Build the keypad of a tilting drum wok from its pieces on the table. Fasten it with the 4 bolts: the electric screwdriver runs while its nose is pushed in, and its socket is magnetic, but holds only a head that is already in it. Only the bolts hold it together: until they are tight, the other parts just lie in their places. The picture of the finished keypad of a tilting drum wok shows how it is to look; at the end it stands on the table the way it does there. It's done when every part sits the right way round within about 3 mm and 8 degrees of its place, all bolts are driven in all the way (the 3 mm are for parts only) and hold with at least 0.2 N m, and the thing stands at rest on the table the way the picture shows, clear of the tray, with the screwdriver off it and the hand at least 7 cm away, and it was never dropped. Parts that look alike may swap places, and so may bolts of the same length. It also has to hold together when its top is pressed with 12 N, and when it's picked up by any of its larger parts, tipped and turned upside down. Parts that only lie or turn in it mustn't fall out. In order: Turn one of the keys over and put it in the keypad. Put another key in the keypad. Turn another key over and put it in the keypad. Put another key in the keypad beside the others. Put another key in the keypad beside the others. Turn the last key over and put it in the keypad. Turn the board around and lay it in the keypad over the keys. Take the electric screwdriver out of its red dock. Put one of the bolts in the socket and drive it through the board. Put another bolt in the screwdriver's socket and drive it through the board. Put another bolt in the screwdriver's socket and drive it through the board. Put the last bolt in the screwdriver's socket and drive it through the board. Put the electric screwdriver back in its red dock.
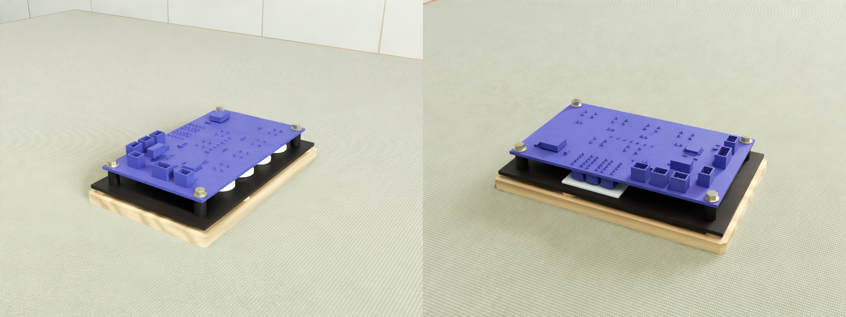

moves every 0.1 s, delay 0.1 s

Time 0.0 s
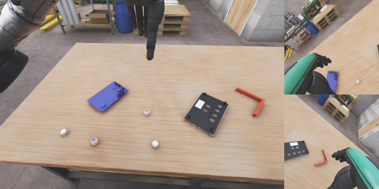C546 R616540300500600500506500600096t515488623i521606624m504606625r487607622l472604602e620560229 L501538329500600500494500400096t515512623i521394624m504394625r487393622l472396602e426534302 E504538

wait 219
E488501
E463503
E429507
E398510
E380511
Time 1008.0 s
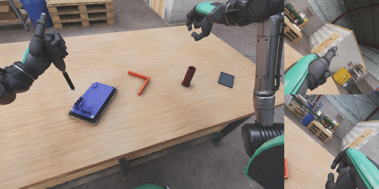C549 R544552366487591539463459584003t517534606i518560608m506543574r490540566l479539560e587584284 L449550343591488539541516410000t567405580i521462573m505467568r489468567l471457574e407591224 E482542

R492510500497501504500 L512502506500505502500
R483518501494501507500t501504498i501496498m500500499r500500499l500500499 L520505511499508503500
R476527504491502509500t501508496i502492496m500500497r500500497l500500498 L532508518499512502500
R472535507489502512500t501513493i502488493l501500497 L541509524499515502500
R469541508488502513500t501513493i502488493m500500497r500500497 L547510526499517502500
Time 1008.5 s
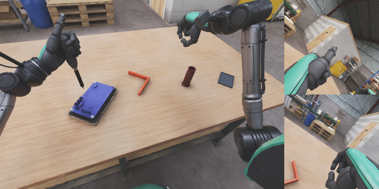C549 R536561367478593529469465588000t518539604i519554606m506543572r490540564l479539558e583587283 L460553349596490526527517405000t567405580i521462573m505467568r489468567l471457574e412591232 E482542

R467542507487503514500t501510495m500500497r500500497l501501497 L547508525499517501500
R465542506487503513500i501492496m500500497 L542510522500515499500
R464541505487502513500t501511494i501490495m500500497r500500497l500500498 L534513518500512499500
R465541505487502513500m500500497r500501497l500500498 L522516511500508499500
R465542505487503513500t501511494i499490495m500500497l500500498 L511517505
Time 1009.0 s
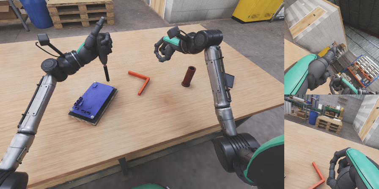C549 R517583370456590508479481596000t518542604i521552605m507543567r490540560l479539554e570594279 L481559359599488499501517401000t567405580i521462573m505467568r489468567l471457574e427587252 E482542

R466542505487503512500t502512493i501489494m500500497r500501497l500501498 L503516502
R469539505488502511500 L500512500
R476533504491501508500t502513492i501489493m500501498r500501498l500501499 L500506499
R484527502495501505500i502488493l500501499e498501498
R492521501497501503500t503513492m500501499r500501499
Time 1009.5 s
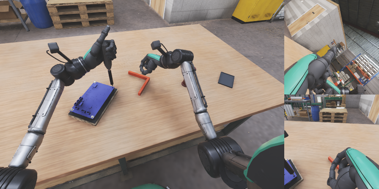C549 R501603372440580492485499599000t517542605i520551606m507544564r490542557l479541552e559597277 L483565360599488498500517401000t567405580i521462573m505467568r489468567l471457574e432588254 E482542

R498518500m500501499r500501499l500501499
R500513500t503514491
R500507499i502488492
R500502499
R500500500
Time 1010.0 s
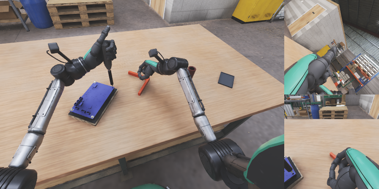C549 R500610372439579491485500599000t517542605i520551606m506545562r490543556l478542551e560598276 L482565360599488498500516401000t567405580i521462573m505467568r489468567l471457574e432588254 E482542

hold
hold
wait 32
L500500499
L500501499
L500502499
